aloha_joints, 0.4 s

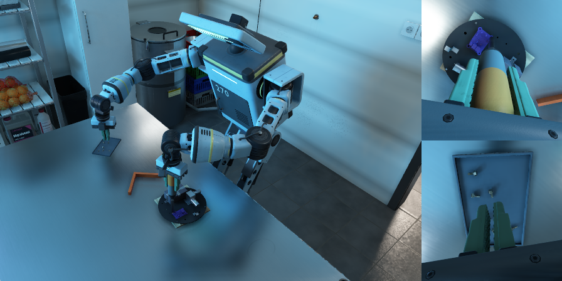R joints 92 39 -83 57 80 -77 -32, 605 -370 48, 0 0 -100, -77 63 0, 7. L joints 102 32 -78 72 80 -93 -121, 605 236 183, 1 0 -100, 35 -94 0, 34. Torso joints 447. Base. Camera 1127 1029 1113, -53 -60 -60, -77 64 5
[1.780, 0.561, -1.366, 1.255, 1.390, -1.624, -2.115, 0.31, 1.605, 0.677, -1.453, 1.001, 1.393, -1.347, -0.558, 0.06, 0.447, 0.000, 0.000, 0.000]

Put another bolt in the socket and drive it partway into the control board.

[1.783, 0.564, -1.363, 1.259, 1.392, -1.630, -2.113, 0.00, 1.605, 0.678, -1.453, 1.004, 1.393, -1.346, -0.557, 0.08, 0.447, 0.000, 0.000, 0.000]
